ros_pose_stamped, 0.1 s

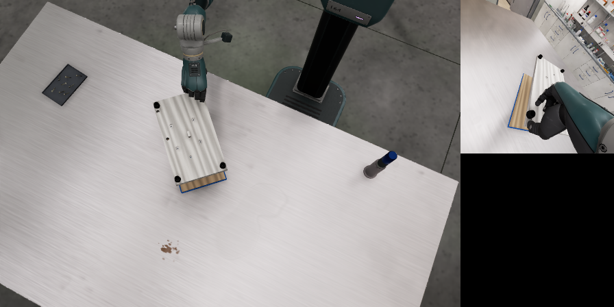R 469 -302 186, -1 -1 -100, 87 49 -1, 21, tips 15 22 124, 15 72 126, 7 44 74, -10 40 66, -21 39 60. Base. Camera 943 26 1310, -28 -13 -95, -44 90 1
pose: {position: {x: 0.4690, y: -0.3019, z: 0.1857}, orientation: {x: -0.506, y: -0.862, z: 0.005, w: 0.001}}
gripper: {position: 0.0214}
thumb: {thumb_x: 0.0150, thumb_y: 0.0215, thumb_z: 0.1243}
index: {index_x: 0.0151, index_y: 0.0723, index_z: 0.1255}
middle: {middle_x: 0.0066, middle_y: 0.0437, middle_z: 0.0744}
ring: {ring_x: -0.0096, ring_y: 0.0402, ring_z: 0.0661}
little: {little_x: -0.0208, little_y: 0.0387, little_z: 0.0595}
base: {forward: 0.0000, left: 0.0000, turn_left: 0.000}

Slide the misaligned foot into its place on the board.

pose: {position: {x: 0.4694, y: -0.3023, z: 0.1757}, orientation: {x: -0.506, y: -0.862, z: 0.005, w: 0.000}}
gripper: {position: 0.0209}
thumb: {thumb_x: 0.0149, thumb_y: 0.0226, thumb_z: 0.1243}
index: {index_x: 0.0151, index_y: 0.0708, index_z: 0.1255}
middle: {middle_x: 0.0065, middle_y: 0.0430, middle_z: 0.0739}
ring: {ring_x: -0.0096, ring_y: 0.0403, ring_z: 0.0657}
little: {little_x: -0.0207, little_y: 0.0387, little_z: 0.0596}
